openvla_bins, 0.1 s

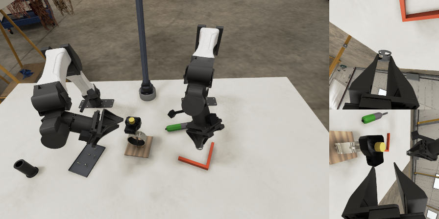R -169 47 620, 85 28 45, 52 -60 -61, 40. L 122 118 593, 30 93 23, 78 -38 50, 23. Camera 717, -3 -66 -75

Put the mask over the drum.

128 128 128 128 128 128 135 114 125 127 128 138 137 65
